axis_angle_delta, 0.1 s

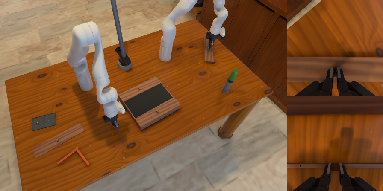R 449 -274 791, 0 0 -100, 100 8 0, 17. L 154 693 812, 0 0 -100, 81 -58 0, 7. Camera 1078 -391 1966, -51 27 -82, 45 89 1

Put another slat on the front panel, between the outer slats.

right position: 0.0 0.0 0.0; gripper: 3.2
left position: 0.1 0.0 3.8; rotation: -0.83 0.53 -0.18 0.1; gripper: 0.0
